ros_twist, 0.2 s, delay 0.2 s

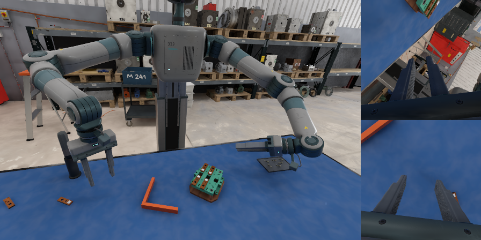R 586 -398 105, -1 1 -100, 46 -89 -1, 59. L 551 175 124, -60 -72 -34, 32 -61 72, 23. Base. Camera 1069 -254 551, -86 24 -44, 25 97 4

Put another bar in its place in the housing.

right_twist: {linear: {x: -0.014, y: -0.203, z: -0.080}, angular: {x: -0.03, y: 0.02, z: 0.74}}
right_gripper: {position: 0.063}
left_twist: {linear: {x: 0.000, y: 0.000, z: 0.000}, angular: {x: 0.00, y: 0.00, z: 0.00}}
left_gripper: {position: 0.023}
cmd_vel: {linear: {x: 0.000, y: 0.000}, angular: {z: 0.00}}
